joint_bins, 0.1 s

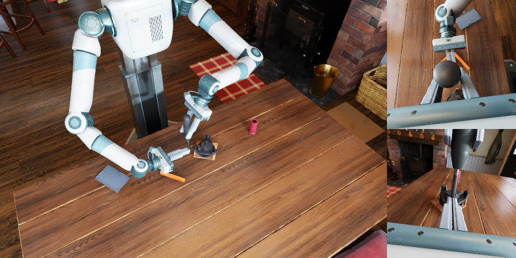R joints 38 33 -67 70 139 -57 73, 558 -40 95, -8 97 -23, 100 8 -1, 1. L joints 60 26 -71 107 71 -73 -11, 559 -39 232, 4 -49 -87, -100 -10 0, 37. Torso joints 834. Base. Camera 1318 -409 1220, -58 31 -75, 49 87 -2

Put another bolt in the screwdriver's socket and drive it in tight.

128 128 128 128 128 128 128 0 128 128 128 128 128 128 128 0 128 128 128 128
